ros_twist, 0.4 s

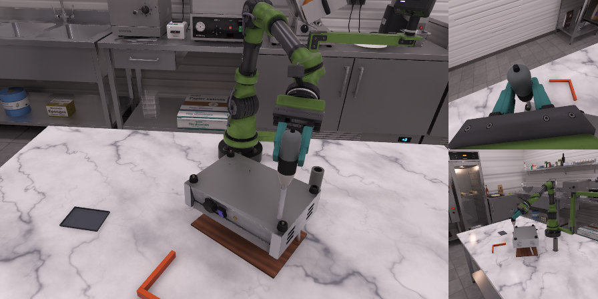R 514 89 344, 82 -22 -53, -26 -97 0, 36. Camera 1017 -8 666, -85 -4 -53, -6 100 2

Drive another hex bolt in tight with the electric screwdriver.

twist: {linear: {x: 0.013, y: 0.019, z: -0.009}, angular: {x: 0.00, y: 0.00, z: 0.00}}
gripper: {position: 0.000}
